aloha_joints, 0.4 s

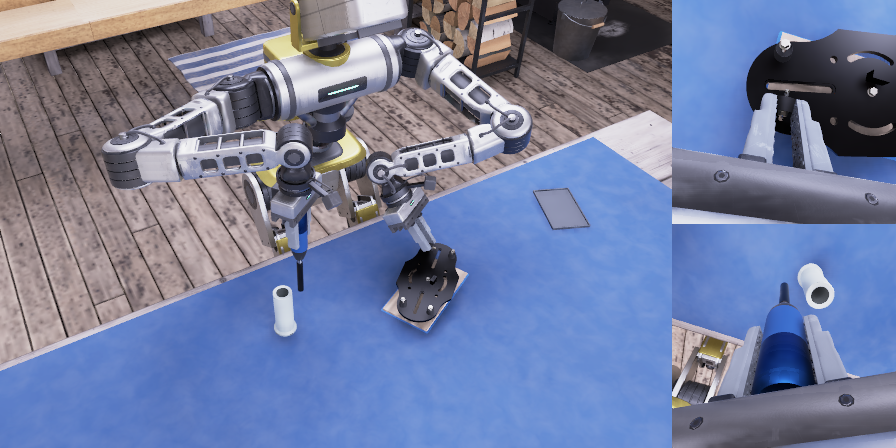R joints 105 62 -91 125 -76 97 29, 347 -227 997, 0 0 -100, 57 -82 0, 34. L joints 79 16 -112 126 44 -109 145, 343 92 823, 53 32 -79, 51 -86 0, 14. Torso joints 372. Base. Camera 1171 -601 1854, -65 36 -68, 48 88 0
[1.370, 0.280, -1.958, 2.204, 0.768, -1.899, 2.524, 0.13, 1.841, 1.078, -1.582, 2.174, -1.335, 1.685, 0.498, 0.31, 0.372, 0.000, 0.000, 0.000]

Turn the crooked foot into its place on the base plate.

[1.398, 0.409, -1.767, 2.187, 1.030, -1.772, 2.461, 0.00, 1.848, 1.076, -1.578, 2.171, -1.326, 1.692, 0.499, 0.00, 0.370, 0.000, 0.000, 0.000]
